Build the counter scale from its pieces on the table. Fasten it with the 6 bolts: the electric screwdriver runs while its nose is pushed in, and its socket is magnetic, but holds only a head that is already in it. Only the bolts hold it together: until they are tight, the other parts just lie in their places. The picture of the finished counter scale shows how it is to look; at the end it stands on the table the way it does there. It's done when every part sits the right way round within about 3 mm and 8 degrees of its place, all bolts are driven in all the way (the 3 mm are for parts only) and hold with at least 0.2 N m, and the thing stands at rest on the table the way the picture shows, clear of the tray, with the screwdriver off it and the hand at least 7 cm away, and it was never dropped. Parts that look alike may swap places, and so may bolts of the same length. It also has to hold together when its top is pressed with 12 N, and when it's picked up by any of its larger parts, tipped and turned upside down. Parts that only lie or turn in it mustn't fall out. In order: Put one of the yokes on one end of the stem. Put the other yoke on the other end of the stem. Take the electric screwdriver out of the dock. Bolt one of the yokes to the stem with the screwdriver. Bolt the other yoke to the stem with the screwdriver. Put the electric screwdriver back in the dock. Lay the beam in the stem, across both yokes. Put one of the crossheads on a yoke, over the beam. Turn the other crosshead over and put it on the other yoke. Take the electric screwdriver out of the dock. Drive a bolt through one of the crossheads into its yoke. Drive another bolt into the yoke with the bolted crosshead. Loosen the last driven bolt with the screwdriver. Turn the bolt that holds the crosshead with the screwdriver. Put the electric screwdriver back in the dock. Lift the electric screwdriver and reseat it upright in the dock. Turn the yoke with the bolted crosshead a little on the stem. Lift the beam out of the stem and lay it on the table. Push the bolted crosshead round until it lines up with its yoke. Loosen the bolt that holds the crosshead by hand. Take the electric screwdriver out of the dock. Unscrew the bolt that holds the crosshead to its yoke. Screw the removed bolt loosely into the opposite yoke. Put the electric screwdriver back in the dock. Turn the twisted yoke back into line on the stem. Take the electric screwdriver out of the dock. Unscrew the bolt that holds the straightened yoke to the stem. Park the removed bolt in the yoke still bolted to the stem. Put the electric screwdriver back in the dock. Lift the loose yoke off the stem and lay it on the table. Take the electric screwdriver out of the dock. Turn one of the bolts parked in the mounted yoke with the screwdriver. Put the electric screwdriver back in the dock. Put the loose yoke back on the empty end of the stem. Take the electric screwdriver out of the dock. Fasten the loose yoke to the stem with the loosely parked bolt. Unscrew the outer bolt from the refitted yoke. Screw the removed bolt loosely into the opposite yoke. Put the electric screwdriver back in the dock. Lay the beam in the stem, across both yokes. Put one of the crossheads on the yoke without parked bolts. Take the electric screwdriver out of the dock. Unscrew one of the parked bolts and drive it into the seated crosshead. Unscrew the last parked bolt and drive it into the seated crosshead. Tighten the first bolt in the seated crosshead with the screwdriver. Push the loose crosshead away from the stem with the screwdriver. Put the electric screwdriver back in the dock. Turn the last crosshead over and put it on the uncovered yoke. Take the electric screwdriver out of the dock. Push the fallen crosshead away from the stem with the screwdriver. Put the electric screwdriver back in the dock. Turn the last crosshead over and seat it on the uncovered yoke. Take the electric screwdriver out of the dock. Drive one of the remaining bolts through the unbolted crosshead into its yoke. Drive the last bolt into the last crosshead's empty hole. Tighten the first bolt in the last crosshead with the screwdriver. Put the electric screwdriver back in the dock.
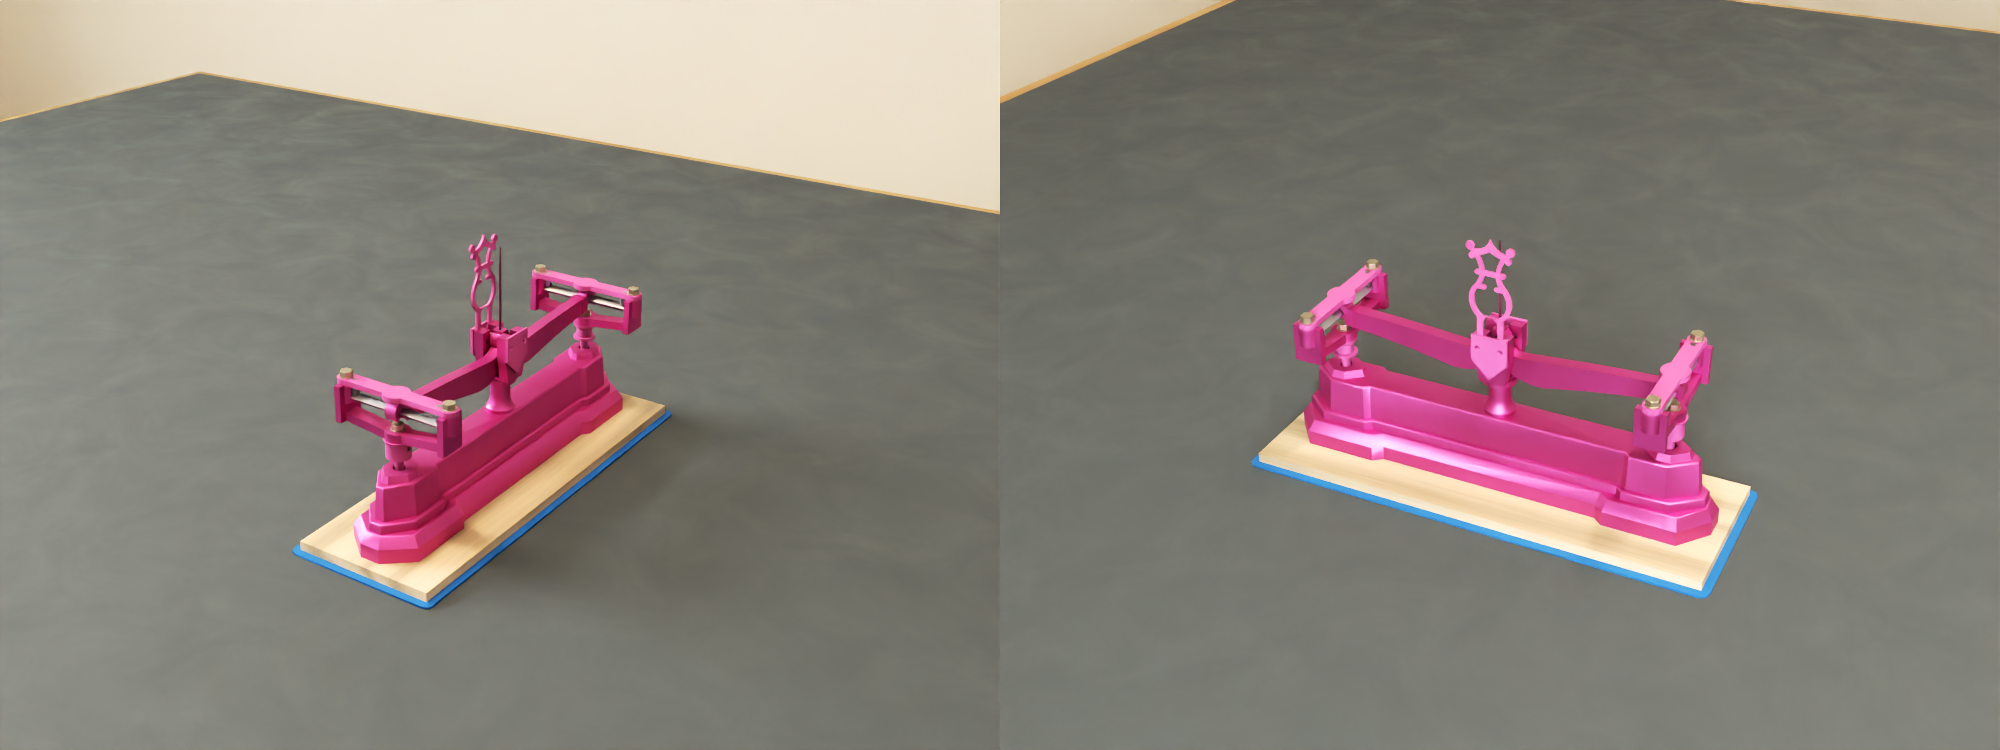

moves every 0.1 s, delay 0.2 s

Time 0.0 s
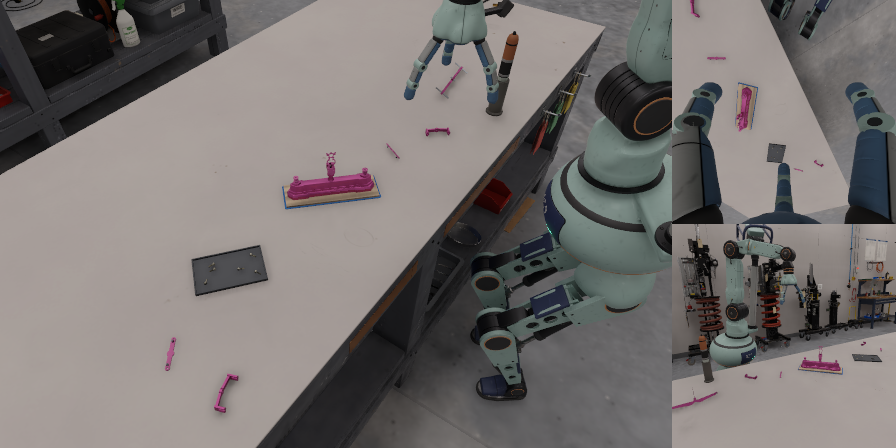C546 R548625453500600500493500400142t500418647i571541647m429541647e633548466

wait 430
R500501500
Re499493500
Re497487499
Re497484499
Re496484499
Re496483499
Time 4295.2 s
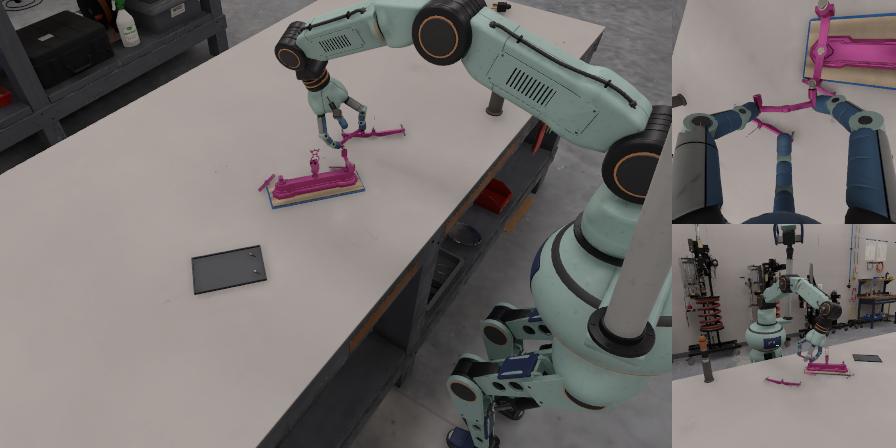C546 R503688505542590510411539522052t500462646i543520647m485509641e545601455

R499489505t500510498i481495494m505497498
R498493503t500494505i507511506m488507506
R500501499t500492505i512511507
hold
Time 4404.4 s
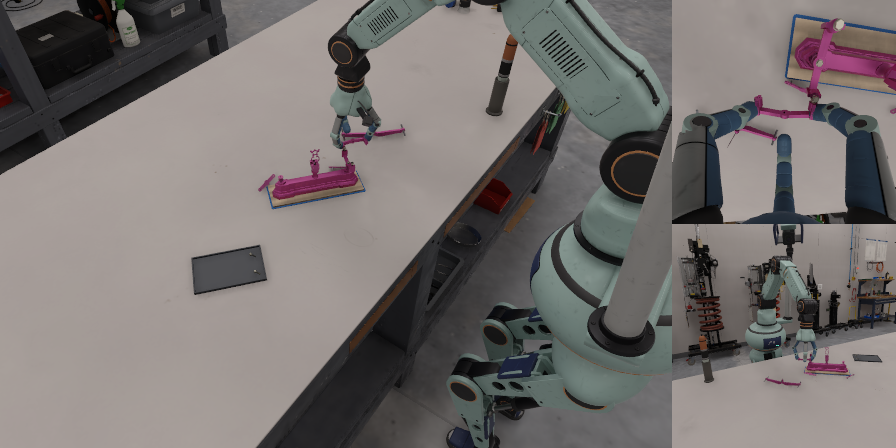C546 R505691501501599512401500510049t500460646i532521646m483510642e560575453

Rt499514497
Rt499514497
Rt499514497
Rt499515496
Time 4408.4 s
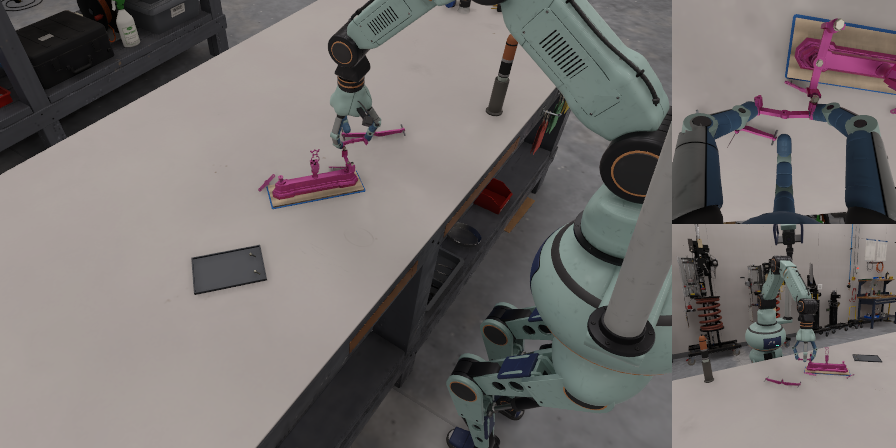C546 R505691501501599512401500510049t500460646i532521646m483510642e560575453

Rt499515496
Rt499515496
Rt499514497
R501500499499500501500t499514497
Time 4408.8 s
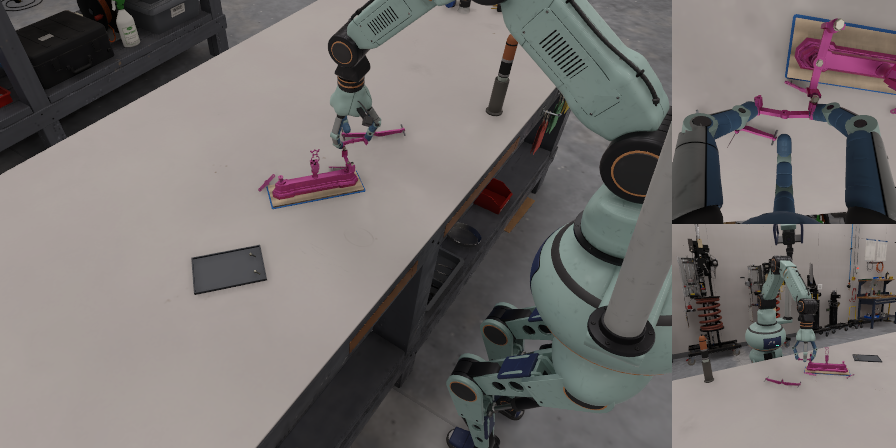C546 R505691501501599512401500510049t500460646i532521646m483510642e560575453

Rt499514497
R501501500499500502500t499515497
R501501500499500504500t499514497
R501501500499499504500t499515496
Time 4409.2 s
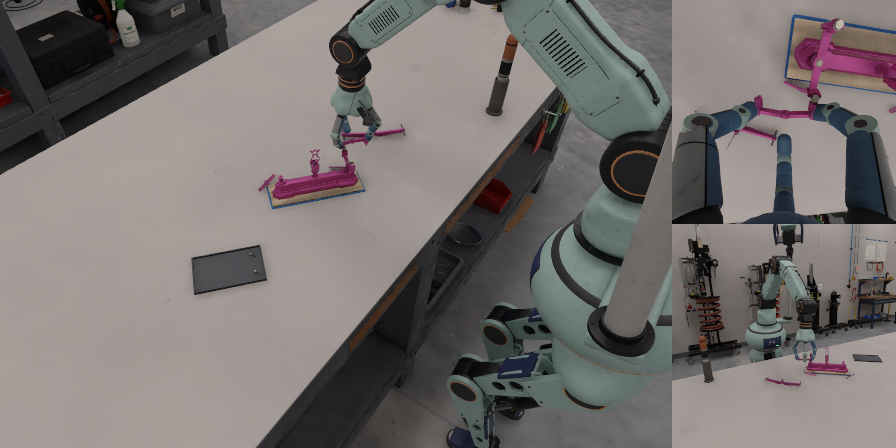C546 R505691501499599510401498511050t500460647i532521646m483510642e560575453

R501501500499499502500t499515496
R501501500499500501500t499515496
Rt499515496
Rt499514497
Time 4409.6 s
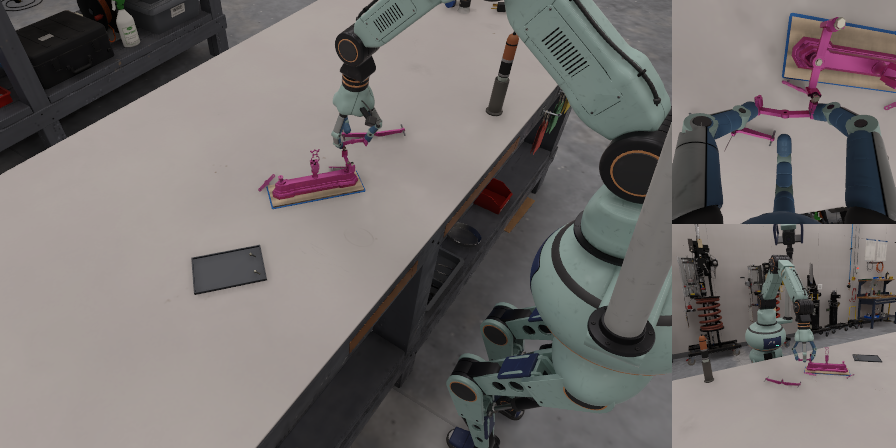C546 R506691502495599509401494511050t500460646i533521646m483510642e561574453

R500500499500499500500t499514497
Rt499514497
Rt499514497
hold
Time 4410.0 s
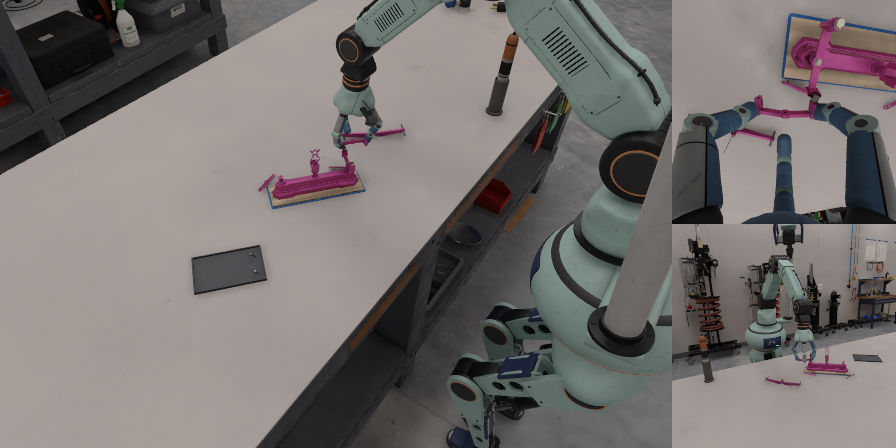C546 R506691502495599509401494511050t500460646i533521646m483510642e562574454

Rt499514496
Rt499514496
Rt499515496
Rt499514497
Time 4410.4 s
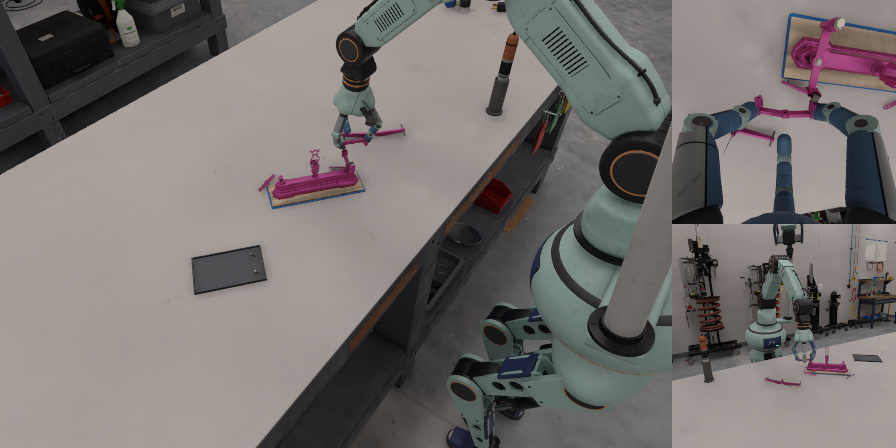C546 R506691502495599509401494511050t500460646i533521646m483510642e562574454

Rt499514497
Rt499514497
hold
hold
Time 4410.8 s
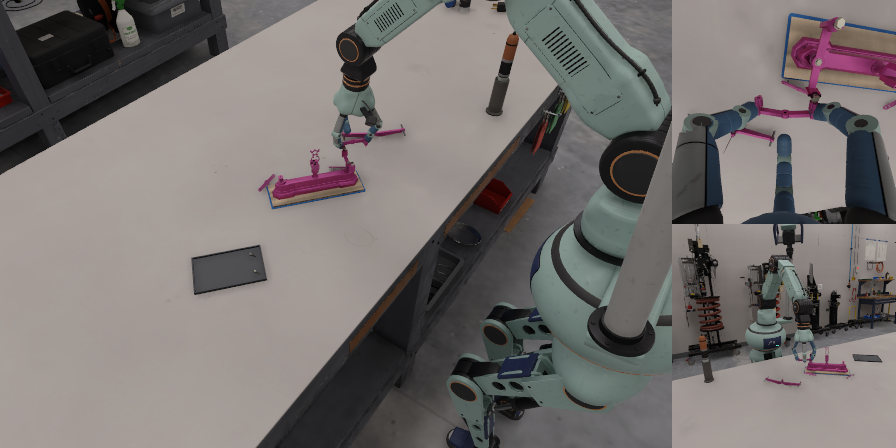C546 R506691502495599509401494511050t500460646i533521646m483510642e562574454

hold
R501501499499500501500
R501501500499500503500
R501501500499500504500
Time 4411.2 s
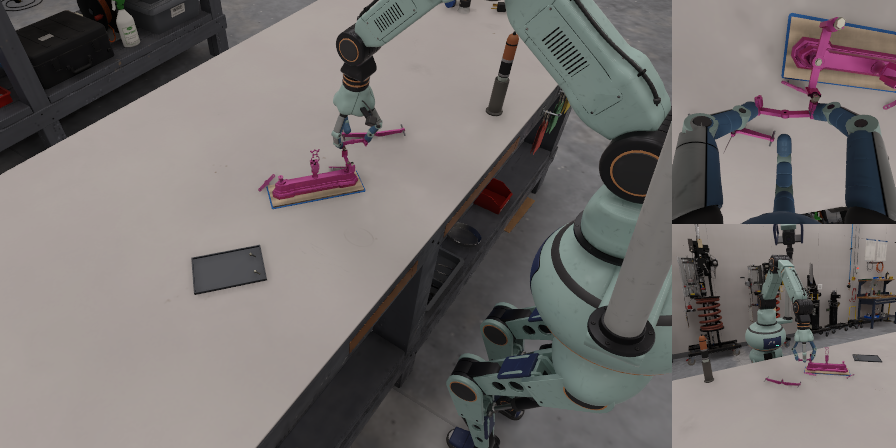C546 R506691502494599509401494511050t500460646i532521646m483510642e562574454

R501501499499499503500
R501501499499499503500
hold
hold
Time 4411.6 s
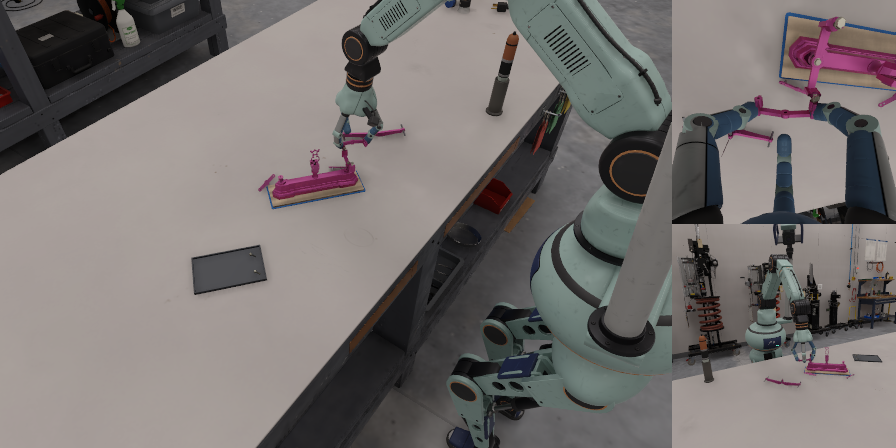C546 R506692502489599507401488511050t500460646i533521646m483510642e563573454

Rt499514496
hold
hold
Rt499514497
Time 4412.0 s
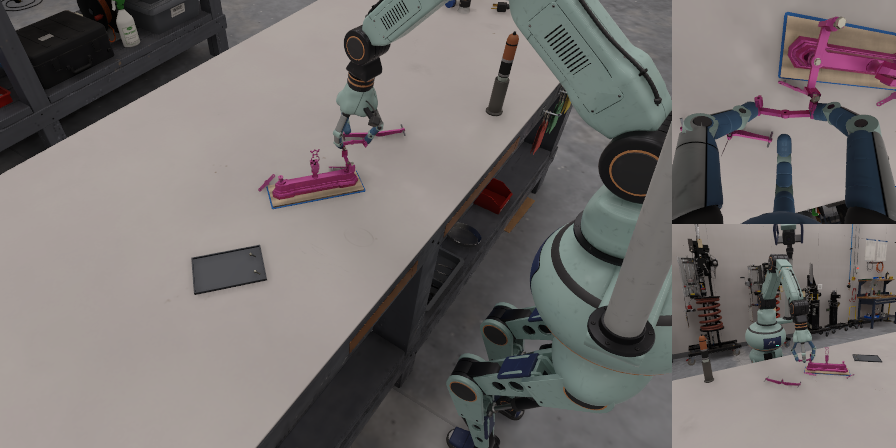C546 R506692502488599507401488511050t500460646i533521646m483510642e563573454

Rt499514497
Rt499514497
Rt499514497
hold
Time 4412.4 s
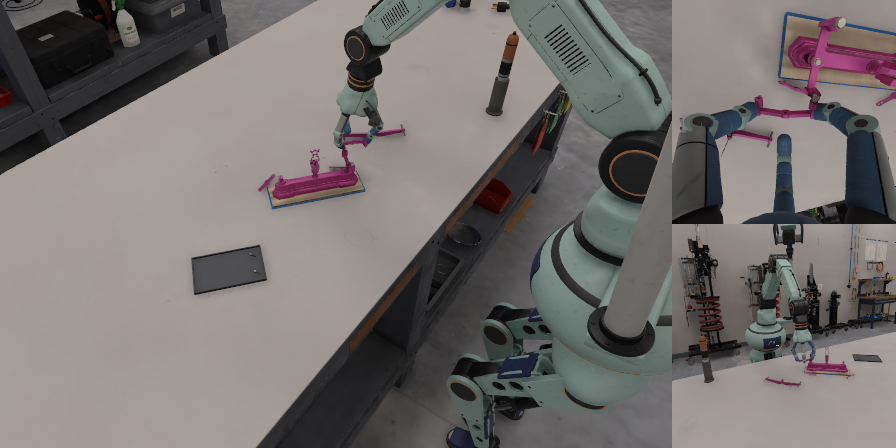C546 R506692502488599507401488511050t500460646i533521646m483510642e563573454

hold
hold
hold
hold
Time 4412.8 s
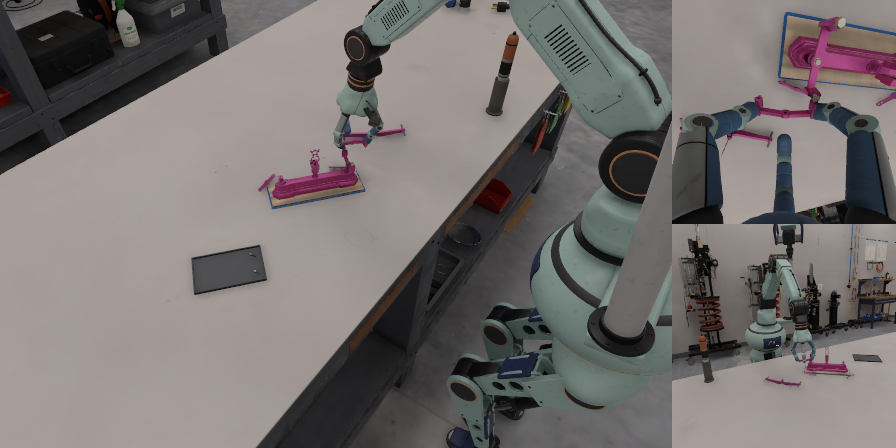C546 R506692502488599507401488511050t500460646i533521646m483510642e563573454

R501501499499500500500
R501501499499500501500
R501501499499500503500
R501501499499499504500
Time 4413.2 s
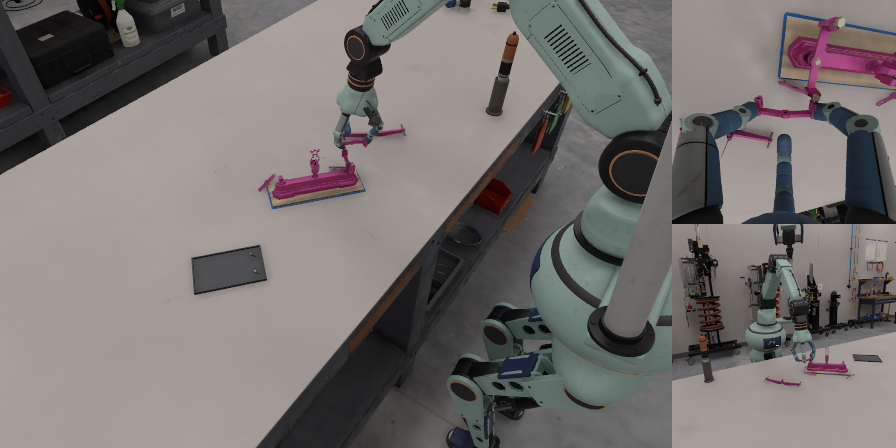C546 R506692502487599506402487511050t500460646i533521646m483510642e563573455

R501501499498499503500
R500501499499500502500
R500501499499500502500
hold
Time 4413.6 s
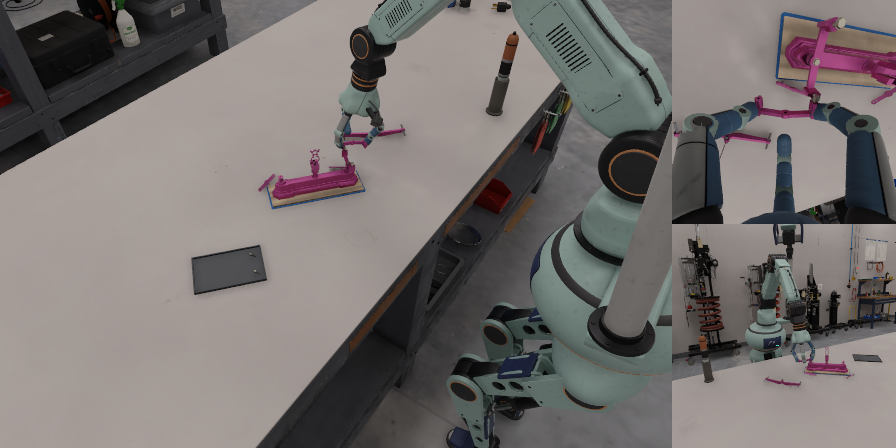C546 R506692502483598504402483512050t500460646i533521646m483510642e565572455

Rt499514496
Rt499514496
hold
Rt499514497
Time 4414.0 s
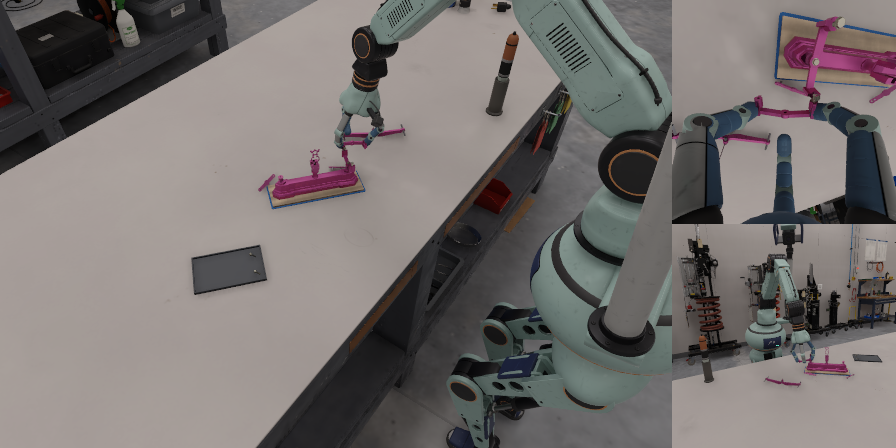C546 R506692502482598503402482512050t500460646i533521646m483510642e565572456

Rt499514497
Rt499514497
Rt499514497
Rt499514497
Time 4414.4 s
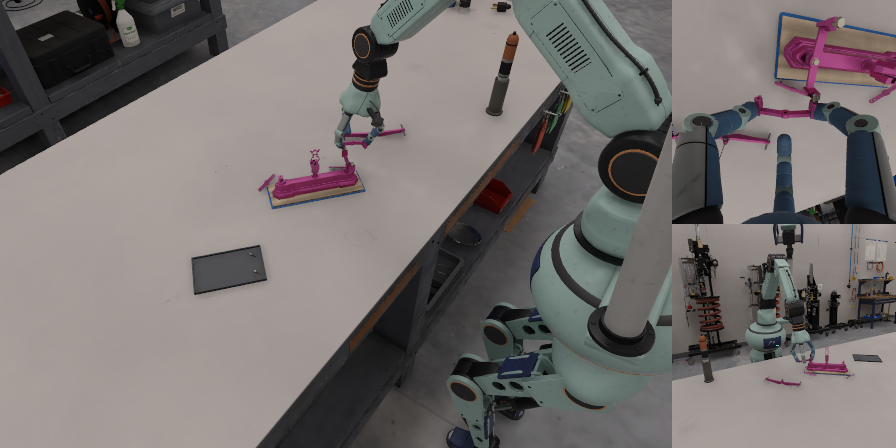C546 R506692502482598503402481512050t500460646i533521646m483510642e565572456

hold
hold
hold
hold
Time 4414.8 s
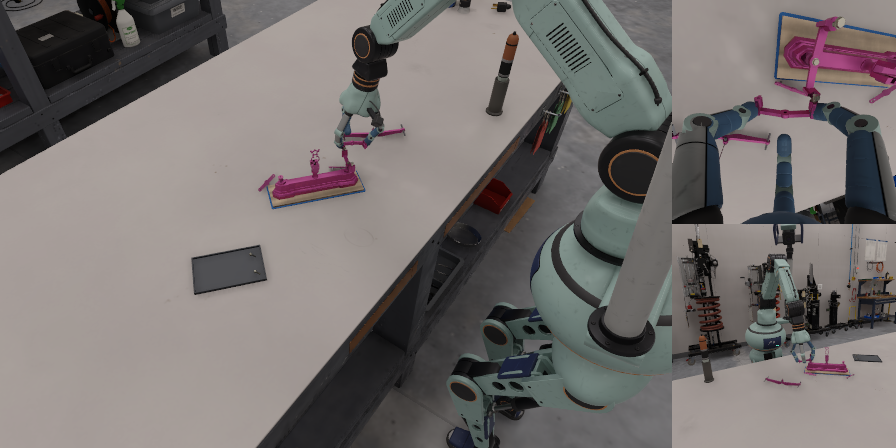C546 R506692502482598503402481512050t500460646i533521646m483510642e565572456

hold
hold
R501501499500500502500
R501501499499499503500
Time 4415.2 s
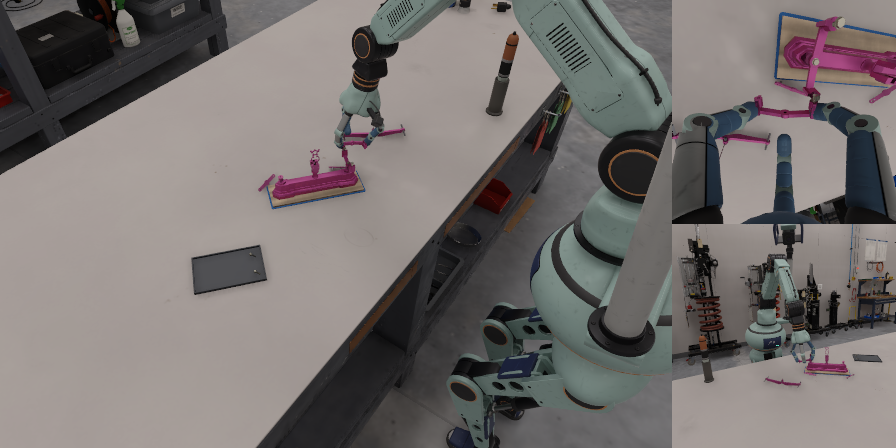C546 R506692502482598503402481512050t500460646i533521646m483510642e565572456

R501501499498499504500
R501501500499500503500
R501501500499500502500
Rt499515496
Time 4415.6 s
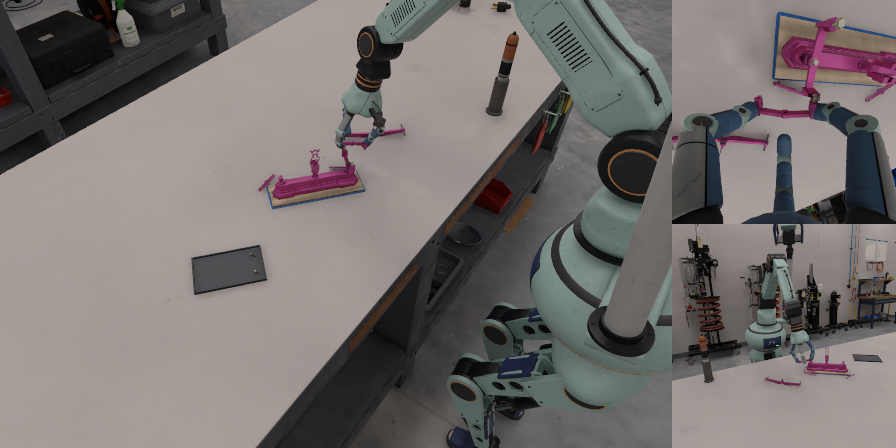C546 R506693502477597502403477512050t500460646i533521646m483510642e566572456

R500500499t499515496
Rt499514496
hold
Rt499514497
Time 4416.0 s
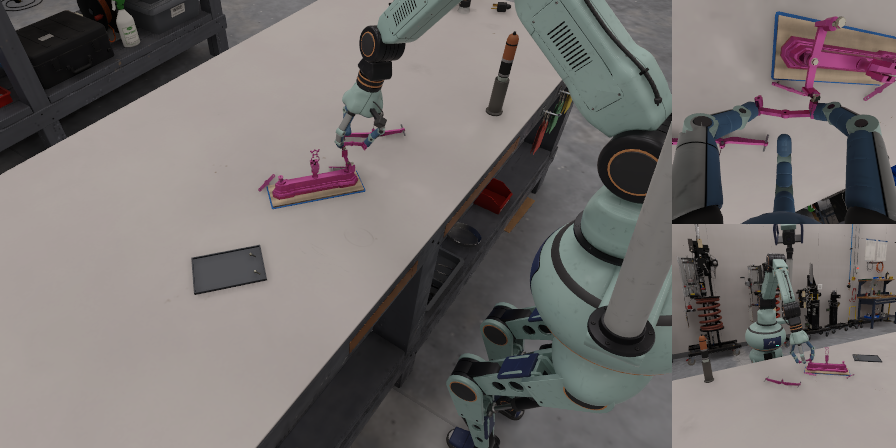C546 R506693502476597501404476512050t500460646i533521646m483510642e566572457

Rt499514497
Rt499514497
hold
hold
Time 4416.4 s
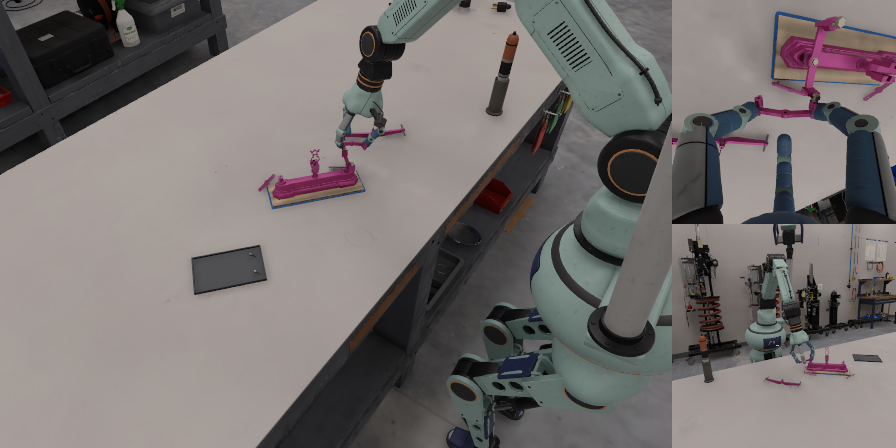C546 R506693502476597501404476512050t500460646i533521646m483510642e566572457

hold
hold
hold
Rt499514496
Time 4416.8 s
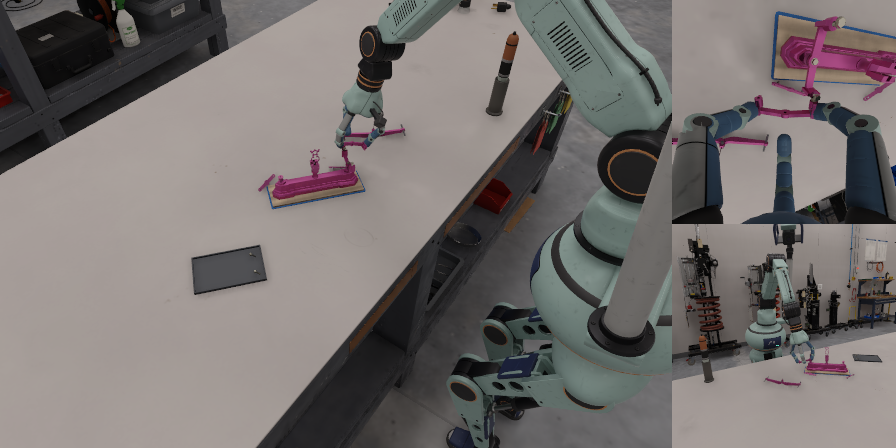C546 R506693502476597501404476512050t500460646i533521646m483510642e566572457

hold
R500500499500500501500t499514496
R501501499500500502500t499514497
R501501499499499503500t499514497
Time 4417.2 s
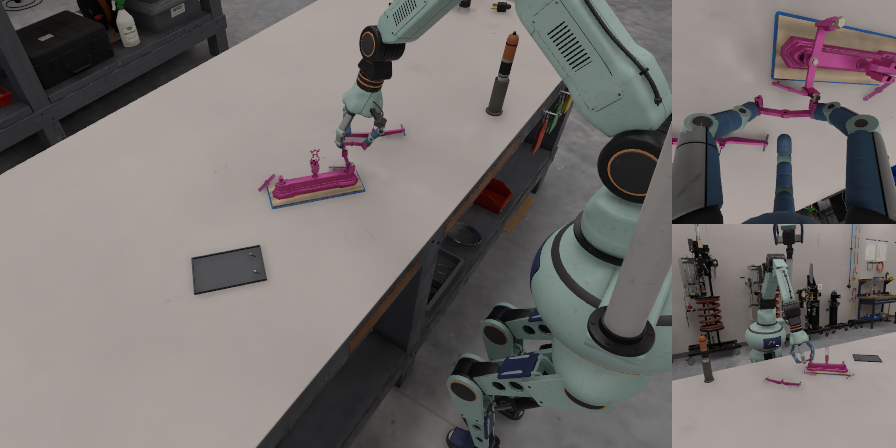C546 R506693502475597501404475512050t500460646i533521646m483510642e566572457

R501501499498499504500t499515496
Rt499514497
R501500499499500502500t499515496
Rt499514497
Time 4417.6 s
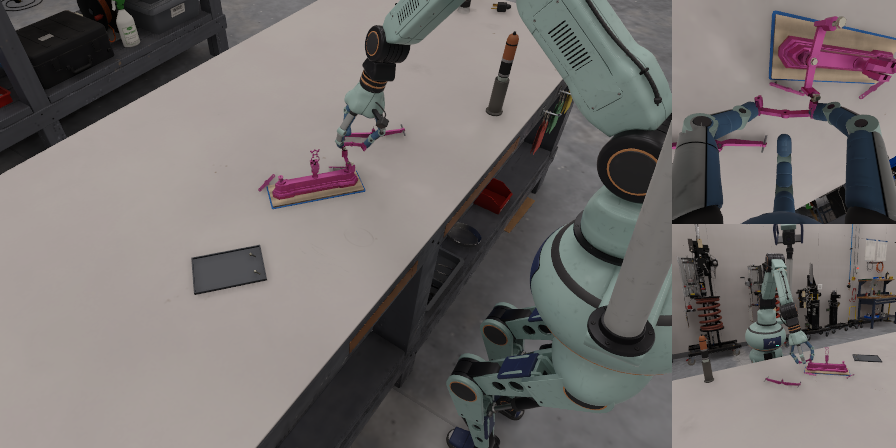C546 R506693502471596499405471513050t500460646i533521646m483510642e567572458

Rt499514497
Rt499514497
hold
Rt499514496
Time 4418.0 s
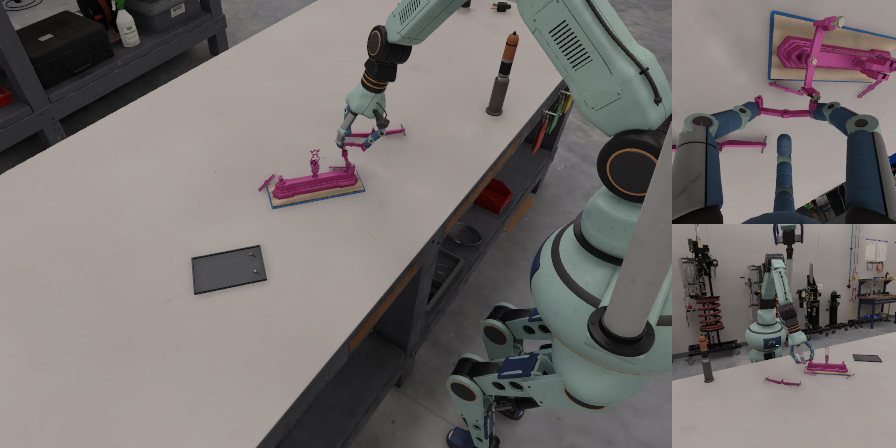C546 R506693502470595499406470513050t500460646i533521646m483510642e567572458

Rt499514496
Rt499514496
Rt499514497
Rt499514497
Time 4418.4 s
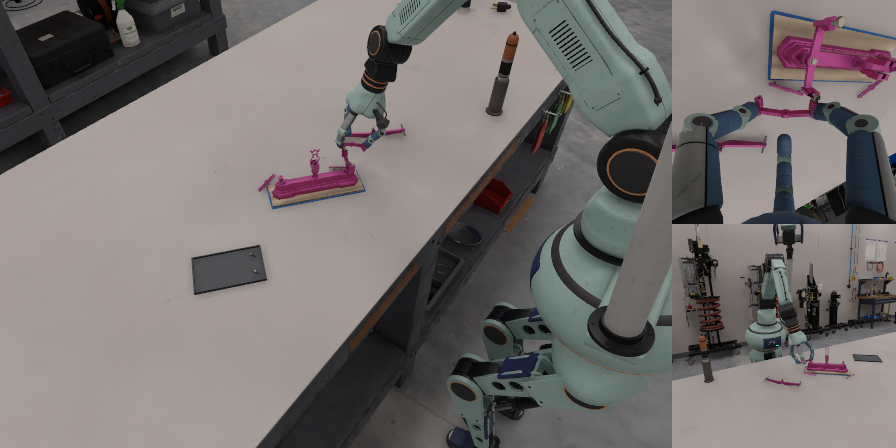C546 R506693502470595499406470513050t500460646i533521646m483510642e567572458

Rt499514497
hold
hold
Rt499514496
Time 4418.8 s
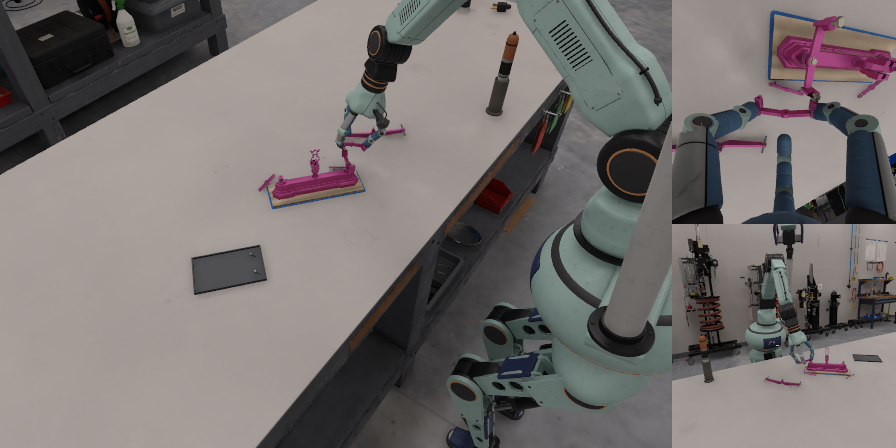C546 R506693502470595499406470513050t500460646i533521646m483510642e567572458

Rt499514496
hold
R500500498500499501500t499514497
R500500498499499503500t499514497
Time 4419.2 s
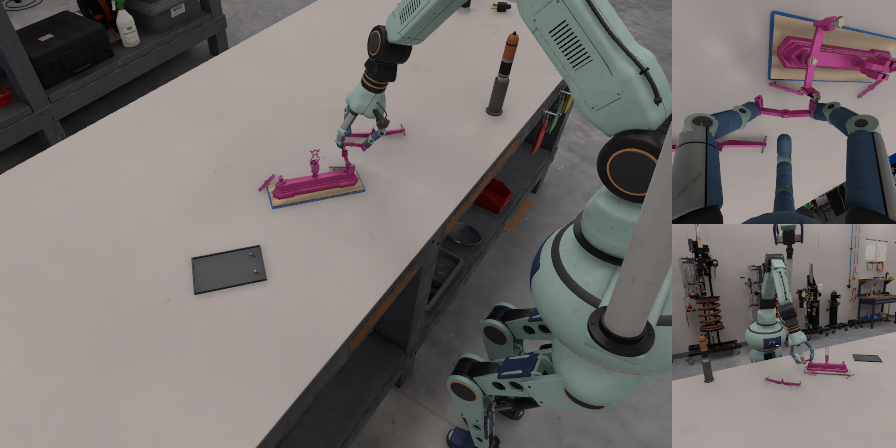C546 R506693502470595499406470513050t500460646i533521646m483510642e567572458

R501501499499499504500t499514497
R501501499499499503500t499514496
R501501499499500503500t499515496
R500500499499500502500t499514496
